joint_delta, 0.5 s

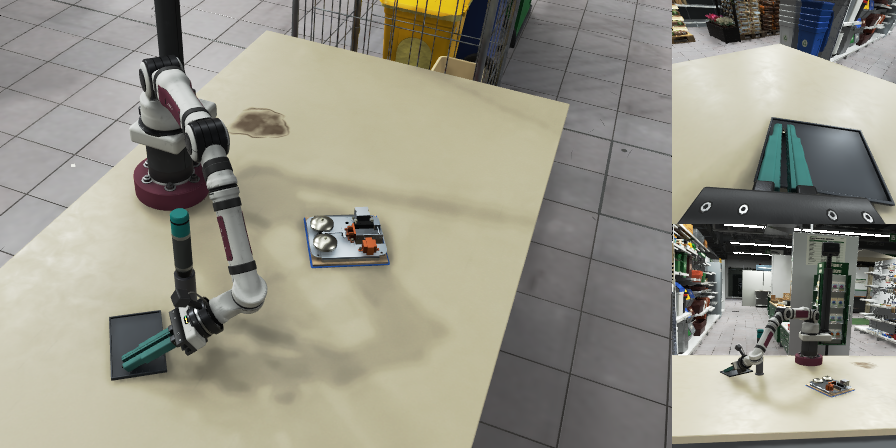R joints 43 78 61 -92 87 -68, 206 -484 776, -67 -57 -47, -65 76 0, 6. Camera 786 -1160 1820, -24 73 -64, 93 36 7

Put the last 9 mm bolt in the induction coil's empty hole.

R495415556514518488494
